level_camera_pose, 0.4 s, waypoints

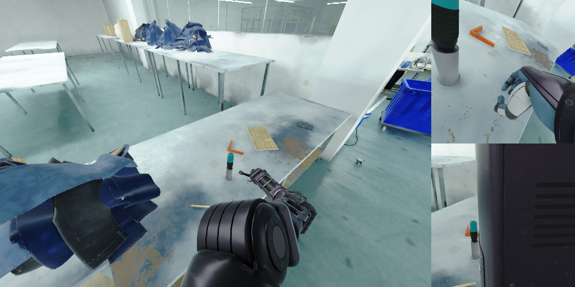R 198 719 546, -20 97 11, 47 0 88, 5, tips 15 27 90, 15 52 92, 6 37 62, -8 34 55, -18 33 49. Base. Head -70 39. Camera 788, 0 63 78, 100 0 0
R550680387480597511547500588005t500500500i500500500m500500500r500500500l500500500 B500500500 E500500

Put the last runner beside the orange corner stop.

B518526487
